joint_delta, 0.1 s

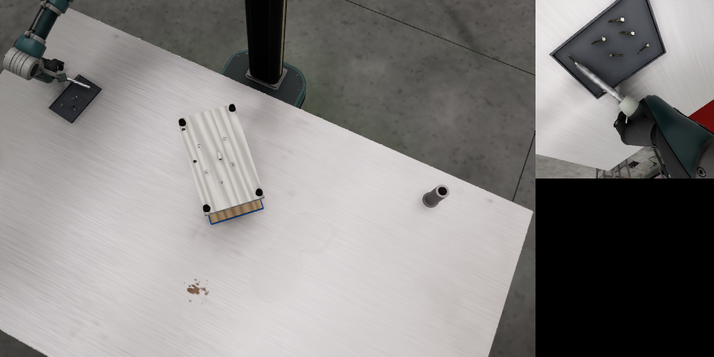R joints 52 48 -58 52 50 -100 -6, 452 -488 38, -85 -28 -44, 49 -16 -85, 0, tips 35 64 102, 20 38 68, 5 37 68, -10 33 63, -22 31 61. Torso joints 697. Base. Camera 885 477 1310, -28 -13 -95, -44 90 1

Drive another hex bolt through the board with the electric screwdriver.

R493505503516503492518500t499501499i500508491m501506489r499509492l499510487
